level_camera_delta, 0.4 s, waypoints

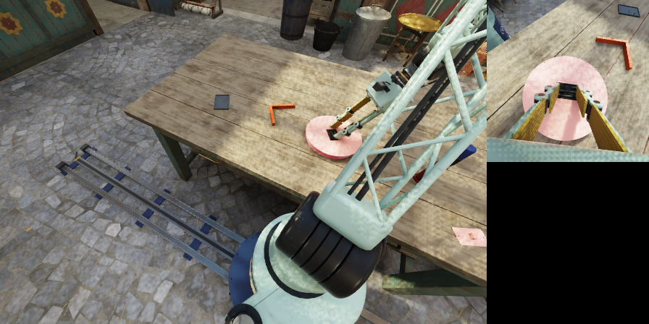R 407 597 572, -52 85 -3, -4 0 100, 47. Base. Camera 664, 0 83 56, 100 0 0

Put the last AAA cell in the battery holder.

R499499500500500501483 B500500500
